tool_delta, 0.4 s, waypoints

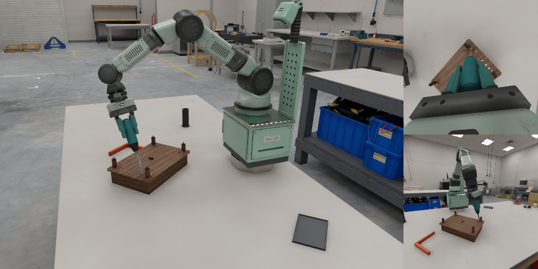R -262 437 1093, 29 93 -24, -88 16 -46, 37. Camera 659, 0 37 93, 100 -1 0

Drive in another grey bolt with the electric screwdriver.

R565449487486460478464
